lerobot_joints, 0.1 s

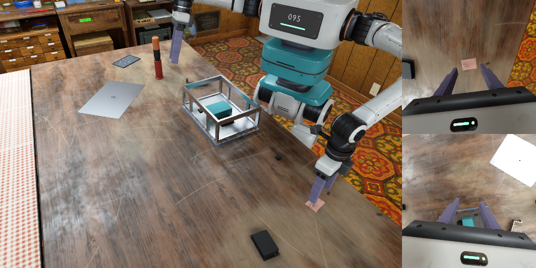R joints 100 60 -77 107 -92 97 86, 497 -299 1058, 31 0 -95, -61 -77 -20, 61. L joints 100 47 -123 76 -76 67 -75, 534 358 822, 0 0 -100, -99 16 0, 71. Torso joints 343. Base. Camera 1191 421 1522, -58 -49 -65, -64 76 0
{"right_j1.pos": 99.8, "right_j2.pos": 60.0, "right_j3.pos": -76.8, "right_j4.pos": 106.9, "right_j5.pos": -92.3, "right_j6.pos": 97.1, "right_j7.pos": 86.4, "right_grip.pos": 47, "left_j1.pos": 99.7, "left_j2.pos": 46.7, "left_j3.pos": -123.2, "left_j4.pos": 75.9, "left_j5.pos": -76.3, "left_j6.pos": 66.5, "left_j7.pos": -75.0, "left_grip.pos": 55, "t1.pos": 343.5, "forward.pos": 0.0, "left.pos": 0.0, "turn_left.pos": 0.0}

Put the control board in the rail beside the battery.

{"right_j1.pos": 99.8, "right_j2.pos": 60.0, "right_j3.pos": -76.8, "right_j4.pos": 106.9, "right_j5.pos": -92.3, "right_j6.pos": 97.1, "right_j7.pos": 86.4, "right_grip.pos": 47, "left_j1.pos": 99.6, "left_j2.pos": 46.6, "left_j3.pos": -123.2, "left_j4.pos": 75.9, "left_j5.pos": -76.3, "left_j6.pos": 66.4, "left_j7.pos": -75.0, "left_grip.pos": 53, "t1.pos": 343.5, "forward.pos": -0.1, "left.pos": 0.0, "turn_left.pos": 0.0}
